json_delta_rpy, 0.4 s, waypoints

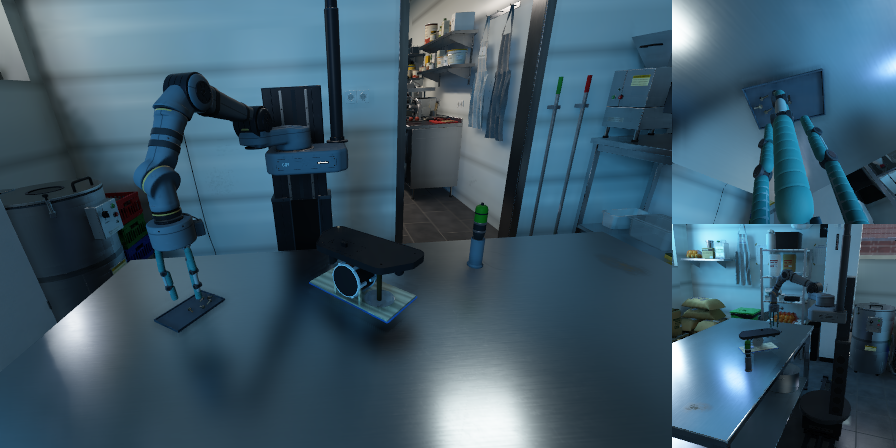R 562 -261 59, -1 1 -100, 100 -4 -1, 56. Base. Camera 1293 115 512, -93 2 -37, 4 100 -5

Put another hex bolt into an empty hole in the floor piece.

{"arm": {"position": {"x": 4.5, "y": -5.6, "z": -11.9}, "rotation": {"roll": -0.7, "pitch": -0.6, "yaw": 0.5}}, "base": {"forward": 0.0, "left": 0.7, "turn_left": 0.0}}
